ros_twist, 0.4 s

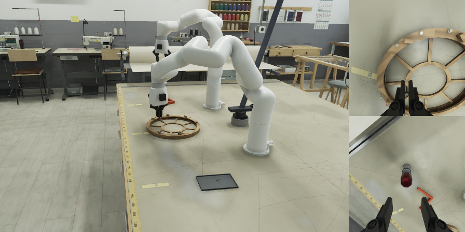R 360 -705 278, 1 2 -100, -85 52 0, 55. L 488 -26 91, -2 6 -100, -93 -36 0, 6. Camera 728 1462 645, -20 -91 -35, -98 21 2

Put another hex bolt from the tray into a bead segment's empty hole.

right_twist: {linear: {x: -0.027, y: -0.037, z: -0.052}, angular: {x: -0.04, y: 0.02, z: -0.10}}
right_gripper: {position: 0.055}
left_twist: {linear: {x: -0.107, y: -0.172, z: -0.019}, angular: {x: 0.30, y: 0.06, z: -0.56}}
left_gripper: {position: 0.000}
